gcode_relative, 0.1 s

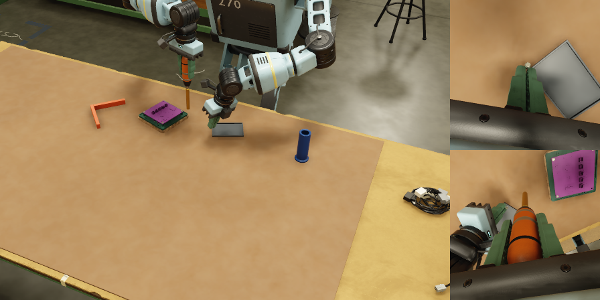R 527 -25 253, 0 0 -100, -31 -95 0, 31. L 515 61 57, -3 -33 -94, -89 44 -12, 2. Base. Camera 1855 671 1161, -71 -30 -64, -40 92 2

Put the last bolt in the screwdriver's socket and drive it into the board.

T1 G91 G1 X0.0 Y0.0 Z0.0 A0.0 B0.0 C0.0 S0.0
T2 G91 G1 X3.3 Y-14.3 Z0.2 A-5.3 B3.7 C1.3 S0.0
